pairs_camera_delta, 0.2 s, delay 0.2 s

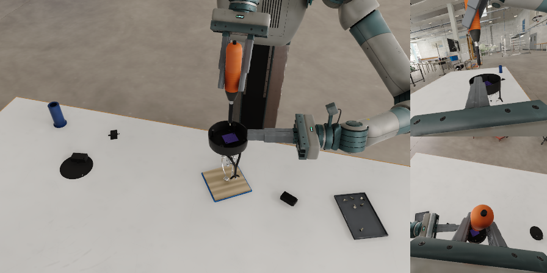R 62 -121 837, -14 98 15, -97 -17 19, 36. L 124 -4 945, -100 -2 9, 8 -68 73, 0. Base. Camera 1626, -1 -73 -68

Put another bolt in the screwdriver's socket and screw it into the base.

R: position x=-32 y=+4 z=+58 rotation rx=+0.5 ry=+0.0 rz=+0.2 grip=-10 | L: position x=-7 y=-8 z=+17 rotation rx=+0.0 ry=+0.1 rz=+0.3 | base forward=+0 left=+0 turn_left=+0.0
